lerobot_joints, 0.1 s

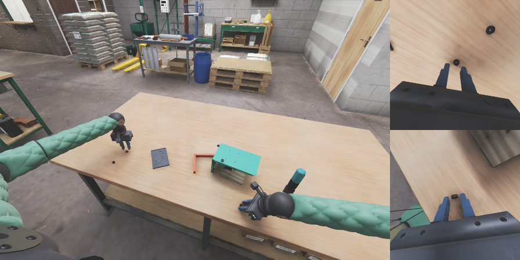R joints 70 49 -113 124 -142 36 30, 556 -69 16, 23 52 -82, 91 -41 0, 27. L joints 27 67 -38 87 70 -80 30, 697 669 34, 0 0 -100, -32 95 0, 26. Torso joints 750. Base. Camera 143 30 760, 74 24 -63, 31 -95 0
{"right_j1.pos": 70.5, "right_j2.pos": 49.0, "right_j3.pos": -113.0, "right_j4.pos": 123.7, "right_j5.pos": -142.5, "right_j6.pos": 35.8, "right_j7.pos": 30.2, "right_grip.pos": 24, "left_j1.pos": 27.2, "left_j2.pos": 66.8, "left_j3.pos": -38.3, "left_j4.pos": 86.9, "left_j5.pos": 69.8, "left_j6.pos": -80.1, "left_j7.pos": 30.1, "left_grip.pos": 24, "t1.pos": 749.8, "forward.pos": 0.0, "left.pos": 0.0, "turn_left.pos": 0.0}

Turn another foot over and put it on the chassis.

{"right_j1.pos": 72.8, "right_j2.pos": 46.8, "right_j3.pos": -114.3, "right_j4.pos": 123.6, "right_j5.pos": -138.4, "right_j6.pos": 40.5, "right_j7.pos": 29.5, "right_grip.pos": 24, "left_j1.pos": 27.2, "left_j2.pos": 66.8, "left_j3.pos": -38.3, "left_j4.pos": 86.8, "left_j5.pos": 69.8, "left_j6.pos": -80.1, "left_j7.pos": 30.1, "left_grip.pos": 24, "t1.pos": 749.9, "forward.pos": 0.0, "left.pos": 0.0, "turn_left.pos": 0.0}
